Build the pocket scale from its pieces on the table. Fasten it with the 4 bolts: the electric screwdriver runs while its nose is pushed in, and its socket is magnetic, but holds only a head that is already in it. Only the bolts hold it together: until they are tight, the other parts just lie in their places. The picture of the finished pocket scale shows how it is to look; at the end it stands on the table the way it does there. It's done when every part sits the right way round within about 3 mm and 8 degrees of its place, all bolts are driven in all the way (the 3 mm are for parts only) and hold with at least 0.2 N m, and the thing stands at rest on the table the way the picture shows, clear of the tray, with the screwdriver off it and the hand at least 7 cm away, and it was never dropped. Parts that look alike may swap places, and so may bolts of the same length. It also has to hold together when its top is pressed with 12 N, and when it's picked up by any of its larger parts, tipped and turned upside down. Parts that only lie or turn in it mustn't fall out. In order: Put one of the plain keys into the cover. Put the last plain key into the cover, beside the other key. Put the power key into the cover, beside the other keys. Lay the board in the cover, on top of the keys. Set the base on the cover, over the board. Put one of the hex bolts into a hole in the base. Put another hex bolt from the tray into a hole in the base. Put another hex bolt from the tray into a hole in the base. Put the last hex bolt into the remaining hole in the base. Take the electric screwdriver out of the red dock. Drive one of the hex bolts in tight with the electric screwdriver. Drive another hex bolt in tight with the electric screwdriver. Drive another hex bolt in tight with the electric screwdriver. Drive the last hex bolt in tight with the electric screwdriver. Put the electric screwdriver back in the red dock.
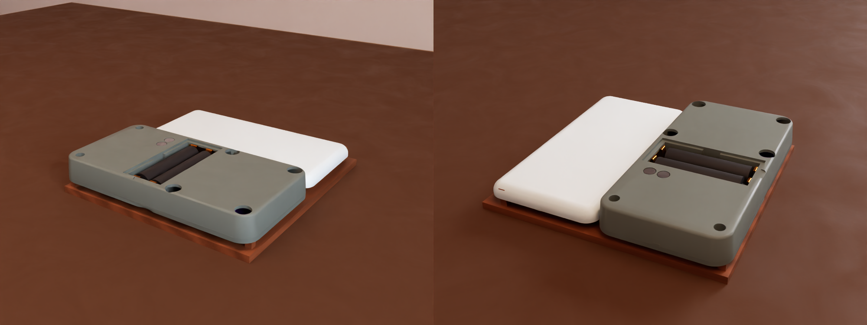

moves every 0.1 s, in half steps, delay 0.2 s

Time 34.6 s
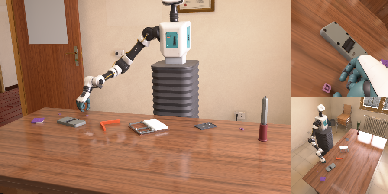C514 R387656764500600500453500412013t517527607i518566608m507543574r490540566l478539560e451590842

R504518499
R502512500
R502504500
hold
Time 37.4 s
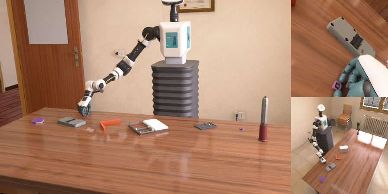C514 R388664764499600500455499411006t517532607i518562608m507543574r490540566l478539560e454593839

Rt500501498i500498498m500500499r500500499l501500499
Rm500500497r500500497l501500497
Rt501503499i501496499
Rm500500497r500500497l500500497
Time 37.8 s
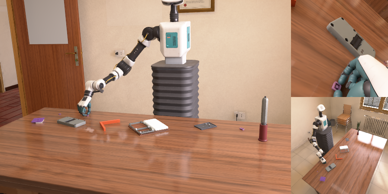C514 R388664764499600500455499411004t517532607i518559608m507543574r490540566l478539560e454593839

Rm500500497r500500497l500500498
Rm500500497l500500498
Rm500500497r500501498l500501498
Rm500500497
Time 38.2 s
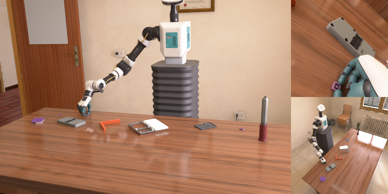C514 R388664764499600500455499411004t518532607i519559608m507543571r490540562l479539556e454592839

Rt500502498m500501498r500501499
Rr500501499
hold
hold
Rl500500499
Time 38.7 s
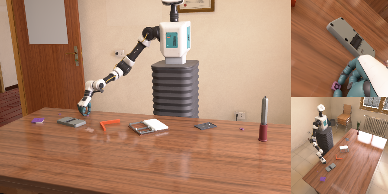C514 R388664764499600500455499411004t518532607i519559608m507544566r490542559l478540553e454592839

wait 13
R504490501i500497498
R504468501t500502499l501500501
R506444497500498502500t500501499m500500501
R515430482500496502500r500500501
R529436464498492502500
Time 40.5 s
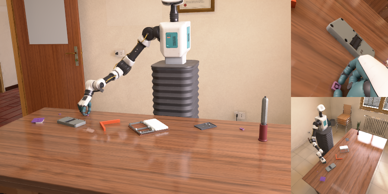C514 R389662764499600500455499411004t518533606i518559608m507544566r490542559l478540553e453592841

R544462443497488504500m500499501l500500501
R558488431497486506500
R563494422497484506500r500499501
R563492420497484506500m500500501
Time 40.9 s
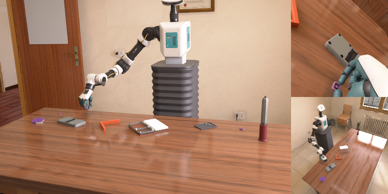C514 R394650757497600498459497409004t518533607i518559608m507544567r490542560l479540554e452591843

R559492423497484506500
R559494425497484506500
R559494425497484506500t499501499
R556496429497486506500
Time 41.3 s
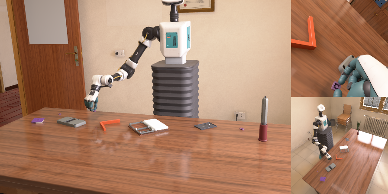C514 R405650742494600496469495405004t518533607i518559608m507543568r490541561l479540555e461599831

R549498438497488506500
R539498453497490504500
R531498462497492504500
R524498469498494502500
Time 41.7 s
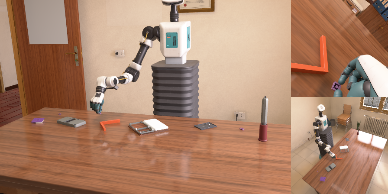C514 R417649725490599493481492402004t518532607i518559608m507543569r490541561l479540555e470603818

R514496484498496502500
R507494495
hold
Ri500497499
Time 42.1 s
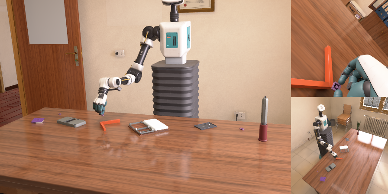C514 R422650719489599492485490402004t517532607i518559608m507543569r490541561l479540555e474603812

hold
hold
B500500503
B499500513
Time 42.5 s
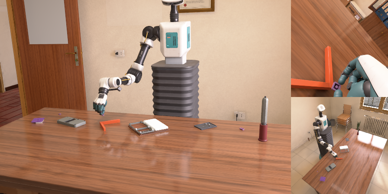C514 R422649719489599491486490402004t517532607i518559608m507543569r490541561l479540555e474603812

B498500527
B497500540
B496501552
B495501562
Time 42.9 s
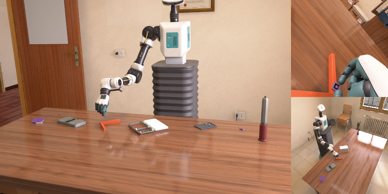C514 R426650714489599491490489401004t517532607i518559608m507543569r490541561l479540555e475603810

B494501570
B494500574
B494500574
B494500573
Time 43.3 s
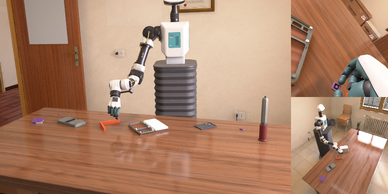C514 R451649693491599489510490401004t517532607i518559608m507543569r490541561l479540555e478603798

B495501568
B495501562
B496501552
B497500541
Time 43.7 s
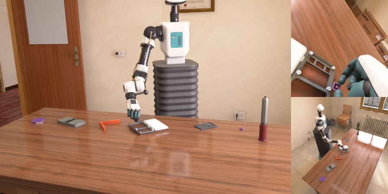C514 R481649677494599487531490405004t517533607i518559608m507543569r490541561l479540555e485603785

B498500527
B499500513
hold
hold
